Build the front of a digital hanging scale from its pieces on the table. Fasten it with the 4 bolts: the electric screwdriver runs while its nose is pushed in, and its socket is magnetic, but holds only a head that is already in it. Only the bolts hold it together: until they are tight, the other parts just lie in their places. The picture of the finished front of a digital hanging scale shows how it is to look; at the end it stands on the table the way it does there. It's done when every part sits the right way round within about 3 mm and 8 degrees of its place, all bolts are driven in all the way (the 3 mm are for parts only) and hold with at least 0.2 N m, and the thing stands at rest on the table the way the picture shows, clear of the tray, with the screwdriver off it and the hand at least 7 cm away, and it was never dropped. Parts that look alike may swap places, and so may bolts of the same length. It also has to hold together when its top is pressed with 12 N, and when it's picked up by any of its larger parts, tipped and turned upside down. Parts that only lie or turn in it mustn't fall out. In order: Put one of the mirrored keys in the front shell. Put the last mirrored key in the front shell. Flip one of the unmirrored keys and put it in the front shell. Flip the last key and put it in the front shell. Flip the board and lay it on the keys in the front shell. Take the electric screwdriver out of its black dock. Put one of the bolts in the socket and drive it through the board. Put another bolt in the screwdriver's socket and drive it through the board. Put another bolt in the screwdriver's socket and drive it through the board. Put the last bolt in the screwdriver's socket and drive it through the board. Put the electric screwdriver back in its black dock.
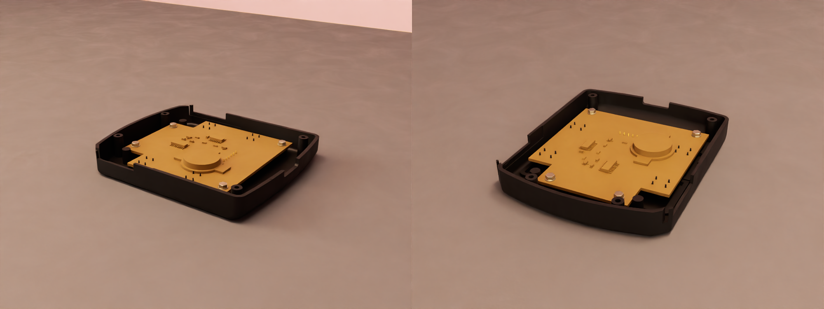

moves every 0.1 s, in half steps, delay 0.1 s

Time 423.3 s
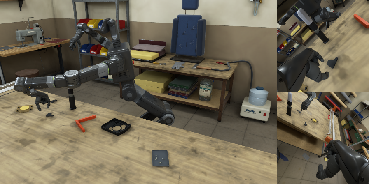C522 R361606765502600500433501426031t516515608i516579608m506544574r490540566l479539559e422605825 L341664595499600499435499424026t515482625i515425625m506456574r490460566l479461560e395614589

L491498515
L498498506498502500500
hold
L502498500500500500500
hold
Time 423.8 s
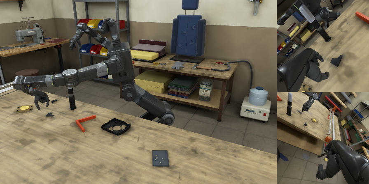C522 R361606765502600500433501426031t516515608i516579608m506544574r490540566l479539559e422604825 L338664599499600498433498426026t515482625i515425625m506456574r490460566l479461560e392614594

hold
hold
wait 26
L510502495
L519512487
L528520476
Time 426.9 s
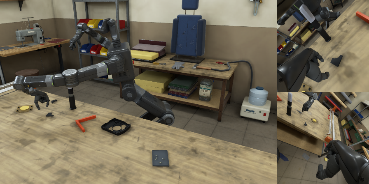C522 R361606765502600500433501426031t516515608i516579608m506544574r490540566l479539559e422604825 L338664599499600498433498426026t515482625i515425625m506456574r490460566l479461560e393614593

L532524470
L528524474
L519526483
L509522493
L504516498
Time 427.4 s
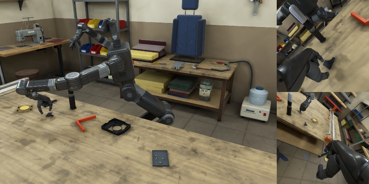C522 R361606765502600500433501426031t516515608i516579608m506544574r490540566l479539559e422605825 L343670594499600498433498426026t515482625i515425625m506456574r490460566l479461560e399618586

L506512502
L508508507
L510504507
L509506509t500497499
L509504509t500494499i500504500
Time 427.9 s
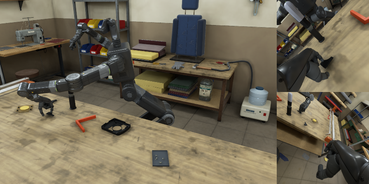C522 R361606765502600500433501426031t516515608i516579608m506544574r490540566l479539559e422604825 L345673594499600498433498426026t515482625i515425625m506456574r490460566l479461560e400619585

L509504509t500497499i500501500
L509500509t500494499i501505499m500500499r500500499l500500499e509496491
L509500509t500495499i501505499m500500497r500500497l500500498
L511496509t500495500i500505500l500500497
L513496511t500496500i500503500m500500497r500500497
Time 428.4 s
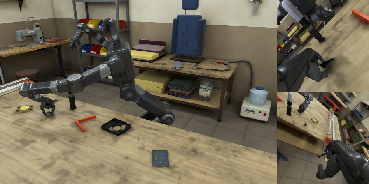C522 R361606765502600500433501426031t516515608i516579608m506544574r490540566l479539559e422605825 L347674597499600498433498426016t515474623i516430624m506456573r490460565l479461559e402619583

L513492513t500496500i500504500m500500497l500499498
L513490513t500494499i500506499r499499498l500499498
L511488513t500493499i500507499m500500498r499499498
L509490513t501493498i501507498m500499498r500499498l500500498
L507492509t500493498i501507498r500499498
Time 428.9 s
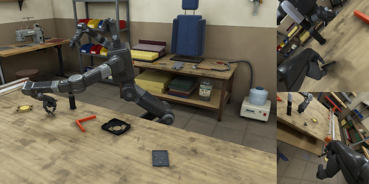C522 R361606765502600500433501426031t516515608i516579608m506544574r490540566l479539559e422605825 L349673599499600498433498426005t516466623i516437624m506457568r490459561l479460555e405619580

Lt500494499i501506499m500499498r500499498l500499499
L504498500t500495499i500505499l500499499
Lt501494499i501506499r500500498l500499499
Lt501492498i501508498m500500499l500500499
Lt501491497i501509497m500500498r500499498l500500499
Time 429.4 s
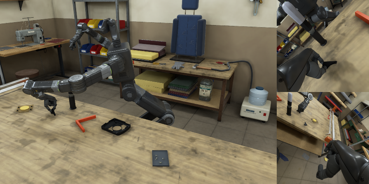C522 R361606765502600500433501426031t516515608i516579608m506544574r490540566l479539559e422605825 L350672601499600498433498426000t516459621i517444623m506455565r490458558l478459553e406619579

Lt500490496i501510496l500500499
Li502511496
hold
Lt501490497m500500499l500499499
hold
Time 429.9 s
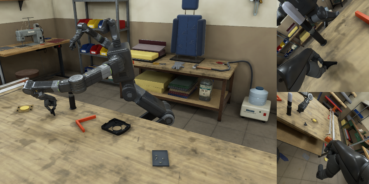C522 R361606765502600500433501426031t516515608i516579608m506544574r490540566l479539559e422605825 L350672601499600498433498426000t515458621i517445623m507455564r490457557l478459552e406619579

Lr500500499
Lt501489496i501511496
Lt502489496
Li502512496
Lt502490496i502511496
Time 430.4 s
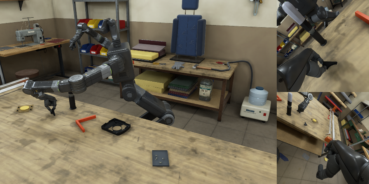C522 R361606765502600500433501426031t516515608i516579608m506544574r490540566l479539559e422605825 L350672601499600498433498426000t515458622i516445623m507455563r490457556l478458551e406619579

Lt501495498i501505498
L504500500t500499500i499500500
L506500502t499500500
L508500505
L509500509498498502500t500499499i500501499
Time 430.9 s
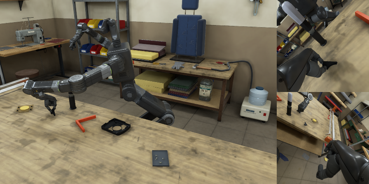C522 R361606765502600500433501426031t516515608i516579608m506544574r490540566l479539559e422605825 L350673601499600498433498426000t515459623i516444624m507455563r490457556l478458551e406619579

L513498511494498506500
L515496515491500507500t501506500i500495500m500500501r500500501
L517496515489500509500t501507501m500500502r500501502l500501501
L515498515487500511500t500513501i499490501
L513500513485500513500t500515501i499487501m500501507r500502506l500501504
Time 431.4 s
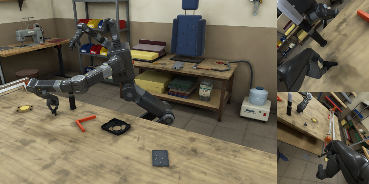C522 R361606765502600500433501426031t516515608i516579608m506544574r490540566l479539559e422605825 L353673603495600493434491426001t515464623i516440624m507455564r490458557l478458551e410619576

L513502511487500513500t500513501i499488501m500501504r500500505l501502506
L511502511489500511500t500503501i500499501m500500506r500501503l501501503
L515502513493500508500t500504500i500498500m500500505r500500502l500500502
L515500515t500504500i500497500r500500502l500500502
L515490515r500500502
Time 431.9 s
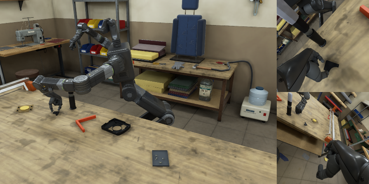C522 R361606765502600500433501426031t516515608i516579608m506544574r490540566l479539559e422605825 L356673606485597483435478427020t515477624i515429626m507456572r490459562l478460556e414618572

L511476511r500501503l501501503
L508466505502492500500m500500501
L504466496502480498500e509484493
L501476492504464496500
L499488490508450497500
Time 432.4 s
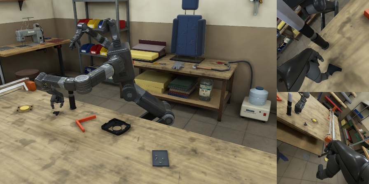C522 R361606765502600500433501426031t516515608i516579608m506544574r490540566l479539559e422605825 L358669608486598483439478424026t515482624i515425625m507457574r490460566l479461560e416617571

L499498490510440497500
L499498490510438497500
L501498490508438495500
L501498492510438495500
L501500490510438495500e539494481
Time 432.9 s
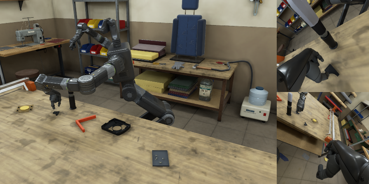C522 R361606765502600500433501426031t516515608i516579608m506544574r490540566l479539559e422604825 L357667606497599486480486403027t515482624i515425625m507457574r490460566l479461560e423616567

L501500490510438497500
L499500488508438497500
L499500490508438497500
L499500490510438497500
L501498488510438497500
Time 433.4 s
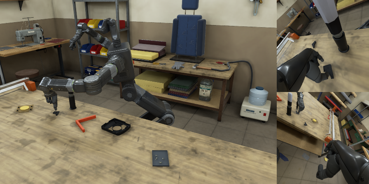C522 R361606765502600500433501426031t516515608i516579608m506544574r490540566l479539559e422604825 L357668603507600495530493405027t515482624i515425625m507457574r490460566l479461560e432615563

L503500488510440497500
L503498490508440495500
L503500492508444495500
L501498492506452496500
L500498494504470498500
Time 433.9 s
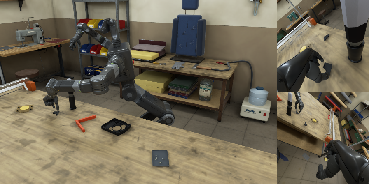C522 R361606764502600500433501426031t516515608i516579608m506544574r490540566l479539559e422604825 L357668601511599507572497431027t515482624i515425625m507457574r490460566l479461560e443613559

L500498498502486500500
hold
hold
hold
hold
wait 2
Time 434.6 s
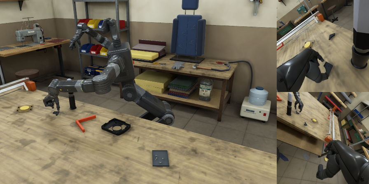C522 R361606765502600500433501426031t516515608i516579608m506544574r490540566l479539559e422604825 L356668600510599511581498441027t515482624i515425625m507457574r490460566l479461560e445613559

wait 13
Lt500504501i500495501
Lt500513502i500485501
Lt500523500i500476499
Lt500524498i500477497
Lt500517497
hold
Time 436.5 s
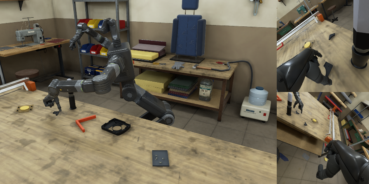C522 R361606765502600500433501426031t516515608i516579608m506544574r490540566l479539559e422604825 L356668600510599511581498441061t515504625i515400625m507457574r490460566l479461560e445613559

hold
hold
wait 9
L502494500t500490502i500511502
L504484502t500485501i500516500
L506466506498500502500t500485498i500516495
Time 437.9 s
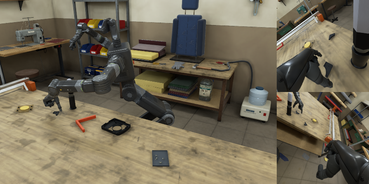C522 R361606765502600500433501426031t516515608i516579608m506544574r490540566l479539559e422604825 L357668600510599511581498441063t515507624i515402625m507457574r490460566l479461560e445613559

L509442511496500504500t500488492i500512488
L513420515496500504500t501488485i501509487
L513402521496500504500t501491486i500503492
L514394527496500504500i500502495
L516388533496500504500t499498500i500503498m500500499l500500499
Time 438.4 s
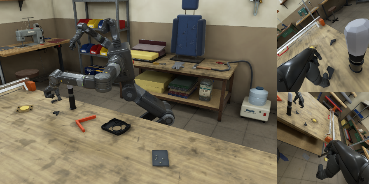C522 R361606765502600500433501426031t516515608i516579608m506544574r490540566l479539559e422604825 L359652604507599508581499441033t516485609i515420611m507457574r490460566l479461560e447610558

L522388536494500504500t499495500i501508497m500500497r500500498l500500498e492478501
L524388538494500504500t500500499i500500499m499500500r500499500l500499500
L527388538494500504500m500500501l500500501
L525392540496500504500m500500502r500500501
L522396538496500504500
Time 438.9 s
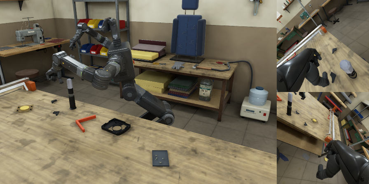C522 R361606765502600500433501426031t516515608i516579608m506544574r490540566l479539559e422604825 L364625612504600503581499442030t516484607i516422608m506457574r490459566l479461560e445606559

L520410535496502502500
L520426529496502502500e467474510
Re494506500 L517446521
L509466513498500500500e486484505
Re496506500
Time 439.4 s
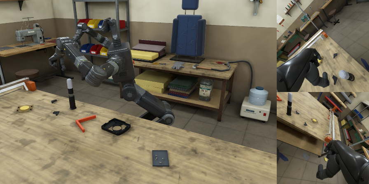C522 R361607765502600500433501426031t516515608i516579608m506544574r490540566l479539559e422604825 L368608619502600500581499441031t516485607i516421608m506457574r490460566l479461560e437601561

L502488502e502486500
hold
hold
hold
hold
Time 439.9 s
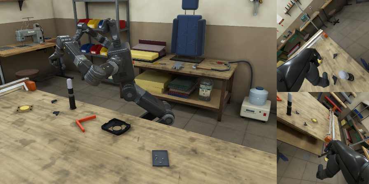C522 R361606765502600500433501426031t516515608i516579608m506544574r490540566l479539559e422604825 L368606619502600499581498441031t516485607i516421608m506457574r490460566l479461560e436600561

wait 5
B501500504
B502499514
B505497530
B508495546
B511495559
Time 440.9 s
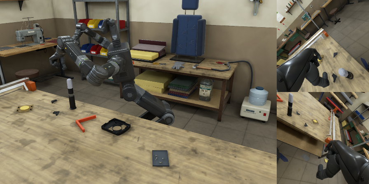C522 R359606762502600500435501424031t516515608i516579608m506544574r490540566l479539559e416604824 L369606617502600499582498443031t516485607i516421608m506457574r490460566l479461560e441600560

B512494568
B513494574
B513493576
B513494573
B512494566
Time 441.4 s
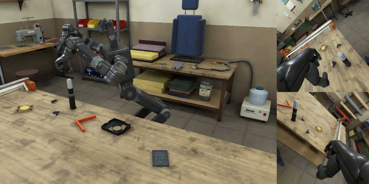C522 R341606737502600500454501411031t516515608i516579608m506544574r490540566l479539559e381604809 L383606598502600500593498463031t516485607i516421608m506457574r490460566l479461560e467600559

B510496554
B507496541
B504498524
hold
hold
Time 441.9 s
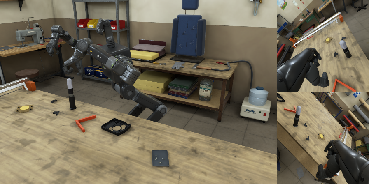C522 R329606712502600501473501404031t516515608i516579608m506544574r490540566l479539559e358604794 L399606584502600501598498483031t516485607i516421608m506457574r490460566l479461560e487600562

hold
hold
hold
hold
hold
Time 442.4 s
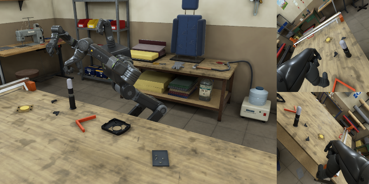C522 R330606712502600501473501404031t516515608i516579608m506544574r490540566l479539559e358604793 L400606584502600500598498483031t516485607i516421608m506457574r490460566l479461560e487600562

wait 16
L498504502
L492512505500502500500
L479526509502506500500
L469540512502510500500
L457554515504512500500
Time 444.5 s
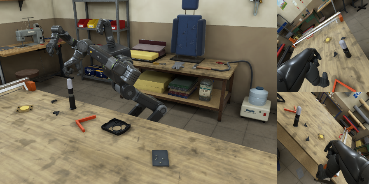C522 R330606712502600501473501404031t516515608i516579608m506544574r490540566l479539559e358604793 L398609585502600501598498481031t516485607i516421608m506457574r490460566l479461560e486601562

L449564519504514500500
L443572520506516500500
L441576520506518500500
L437578520506518498500
L437578520504516498500
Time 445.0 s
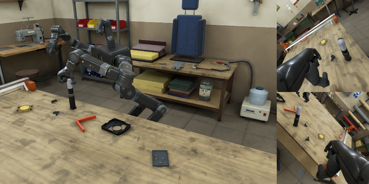C522 R330606712502600501473501404031t516515608i516579608m506544574r490540566l479539559e358604793 L385624589503600505595498469031t516485607i516421608m506457574r490460566l479461560e478605561

L437578518504516500500e444524502
L437580518504516500500
L441578516504516500500
L443582514504516498500
L447580512504516498500
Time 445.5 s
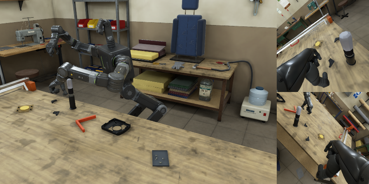C522 R330606712502600501473501404031t516515608i516579608m506544574r490540566l479539559e358604794 L370644594506600508590498456031t516485607i516421608m506457574r490460566l479461560e463612562

L449582517504518498500
L455574517504516498500
L463566518502514498500e453528517
L473552512502510500500
L482538507
